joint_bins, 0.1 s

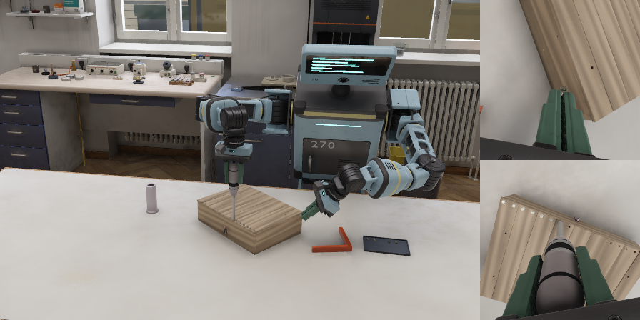R joints 136 47 -93 80 -82 100 39, 582 -332 989, 0 0 -100, -9 -100 0, 33. L joints 103 13 -74 79 -84 64 -10, 542 -96 860, -9 -66 -74, -91 -26 34, 2. Torso joints 347. Base. Camera 2054 -69 1643, -92 -15 -37, -17 99 1

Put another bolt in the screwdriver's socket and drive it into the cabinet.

128 128 128 128 128 128 128 0 123 121 133 122 129 119 102 0 128 128 128 128
